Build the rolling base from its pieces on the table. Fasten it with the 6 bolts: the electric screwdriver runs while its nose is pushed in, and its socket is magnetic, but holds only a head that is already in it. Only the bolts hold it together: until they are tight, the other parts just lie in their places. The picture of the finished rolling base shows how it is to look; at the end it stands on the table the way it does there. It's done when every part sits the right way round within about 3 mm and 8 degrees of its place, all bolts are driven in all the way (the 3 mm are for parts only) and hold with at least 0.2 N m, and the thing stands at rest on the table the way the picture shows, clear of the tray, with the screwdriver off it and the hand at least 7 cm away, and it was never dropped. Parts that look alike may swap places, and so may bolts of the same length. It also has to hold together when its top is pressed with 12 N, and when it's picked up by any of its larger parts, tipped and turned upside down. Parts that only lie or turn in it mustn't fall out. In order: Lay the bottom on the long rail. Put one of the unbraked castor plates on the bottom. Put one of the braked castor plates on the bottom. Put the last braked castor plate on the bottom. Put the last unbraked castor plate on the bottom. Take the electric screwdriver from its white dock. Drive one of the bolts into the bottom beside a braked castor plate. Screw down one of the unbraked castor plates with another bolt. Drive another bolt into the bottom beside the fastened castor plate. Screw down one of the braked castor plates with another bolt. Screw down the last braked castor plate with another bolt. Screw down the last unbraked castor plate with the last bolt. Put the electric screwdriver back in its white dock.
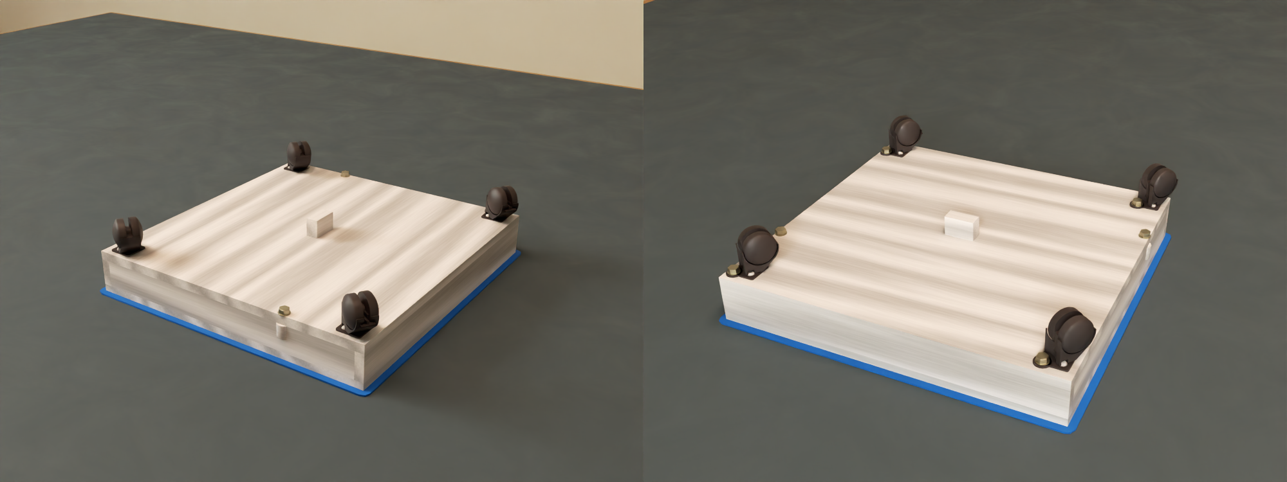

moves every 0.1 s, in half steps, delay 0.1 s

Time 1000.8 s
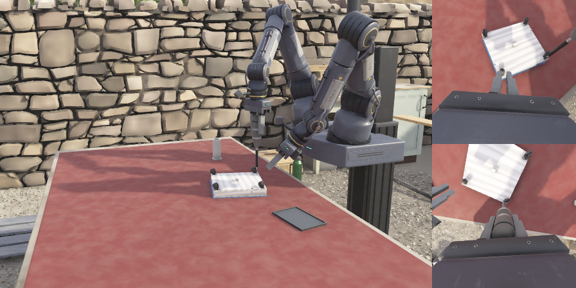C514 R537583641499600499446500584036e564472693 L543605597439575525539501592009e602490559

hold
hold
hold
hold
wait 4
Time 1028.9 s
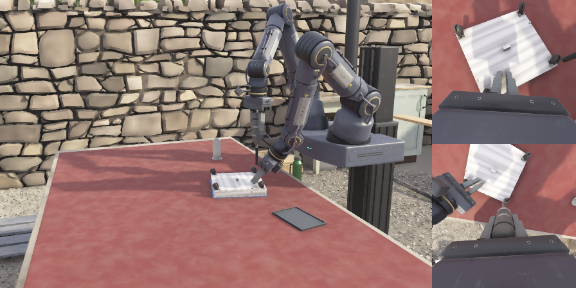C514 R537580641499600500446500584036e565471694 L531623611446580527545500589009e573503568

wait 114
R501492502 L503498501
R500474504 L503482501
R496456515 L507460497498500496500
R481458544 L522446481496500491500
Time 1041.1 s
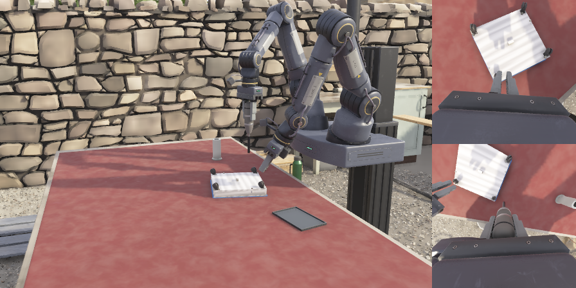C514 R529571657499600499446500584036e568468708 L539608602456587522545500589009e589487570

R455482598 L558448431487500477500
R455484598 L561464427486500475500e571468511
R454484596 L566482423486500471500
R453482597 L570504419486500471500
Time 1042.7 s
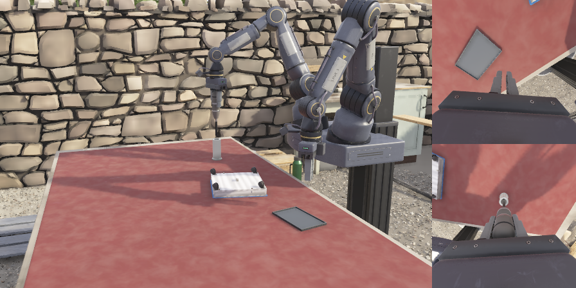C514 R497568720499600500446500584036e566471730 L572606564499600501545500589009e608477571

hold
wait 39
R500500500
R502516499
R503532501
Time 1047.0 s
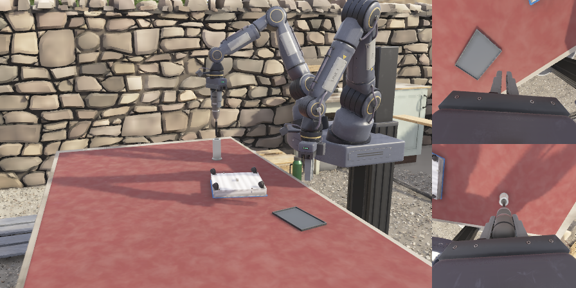C514 R497568720499600500446500584036e566471729 L572606564499600501545500589009e608477571

R504544500
R503550501
R503558501
R503564501
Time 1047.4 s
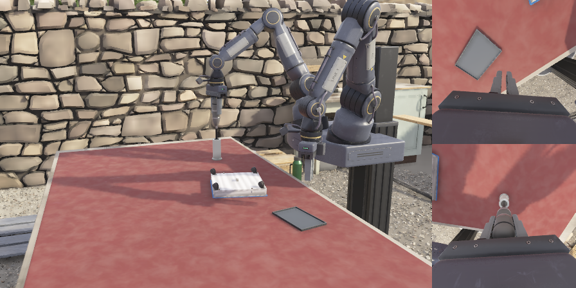C514 R497578720499600500446500584036e561473728 L572606564499600501545500589009e608477571

R503558501
R502546499
R502532499
R503522501
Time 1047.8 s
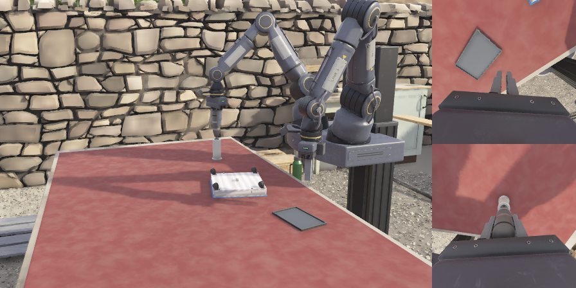C514 R497591720499600500446500584036e553477727 L572606564499600501545500589009e608477571

R503512501
R503508501
hold
hold
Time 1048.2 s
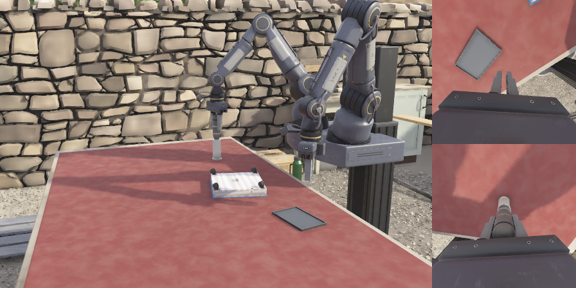C514 R497595720499600500446500584036e551478726 L572606564499600501545500589009e608477571

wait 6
R502498499
R502500499
R502502499
R503496501
hold
hold
hold
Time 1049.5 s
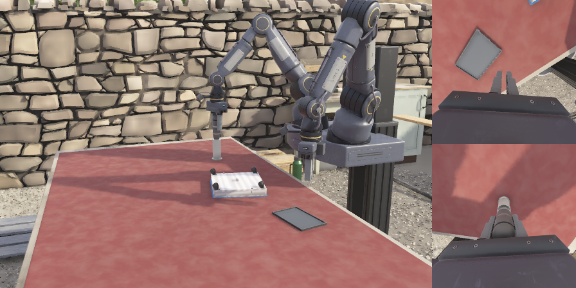C514 R497595720499600500446500584036e551478726 L572606564499600501545500589009e608477571

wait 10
R502500499500500500524
hold
hold
hold
hold
hold
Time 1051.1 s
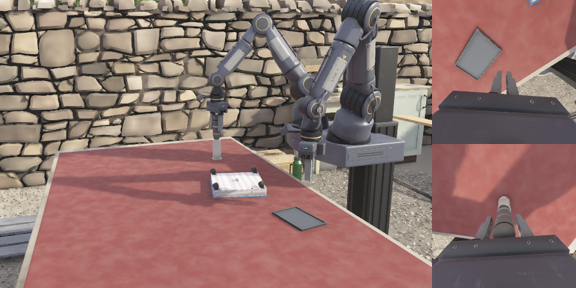C514 R497595720499600500446500584058e551478726 L572606564499600501545500589009e608477571

R503496501500500500505
R503482501
R503466501
R501454502
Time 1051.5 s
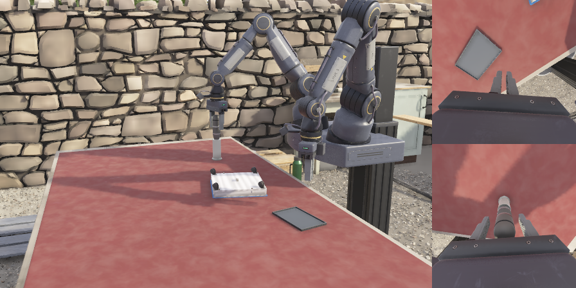C514 R498593720499600500446500584065e552478726 L572606564499600501545500589009e608477571

R501444502500500500503
R503430501
R502420499
R502418499
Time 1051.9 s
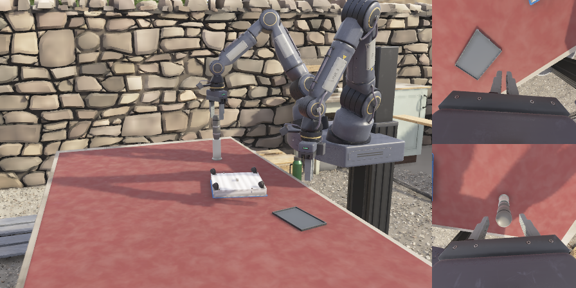C514 R498580720499600500446500584068e559474728 L572606564499600501545500589009e608477571

R503424501
R501440502
R501460502500500500505
R502480499
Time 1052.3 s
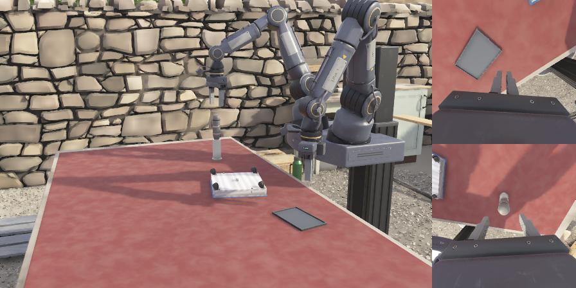C514 R498565720499600500446500584068e567470730 L572606564499600501545500589009e608477571

R502492499
R503498501500500500497
hold
hold
R501498502500500500507
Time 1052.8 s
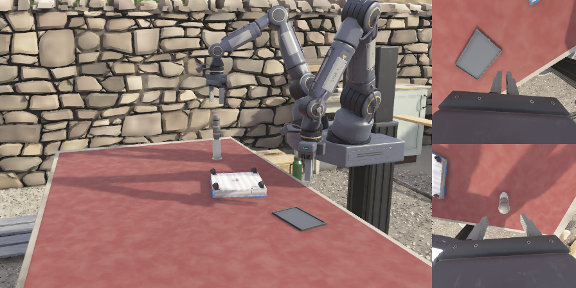C514 R498564720499600500446500584073e568470730 L572606564499600501545500589009e608477571

hold
hold
hold
hold
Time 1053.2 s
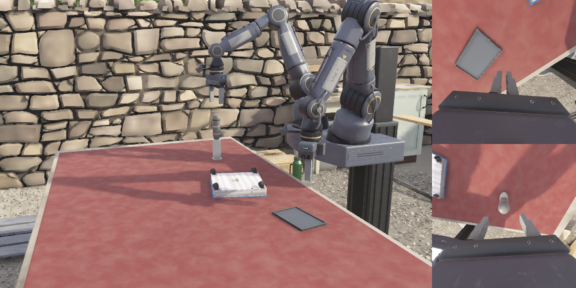C514 R498563720499600500446500584070e568470730 L572606564499600501545500589009e608477571

hold
hold
hold
hold
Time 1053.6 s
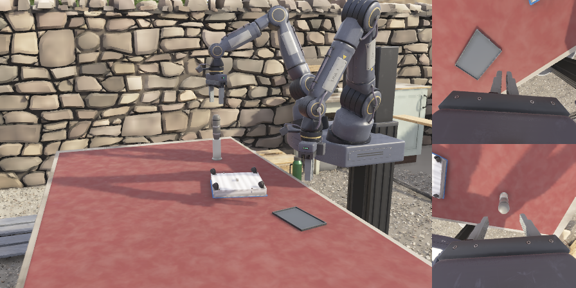C514 R498563720499600500446500584070e568470730 L572606564499600501545500589009e608477571

done
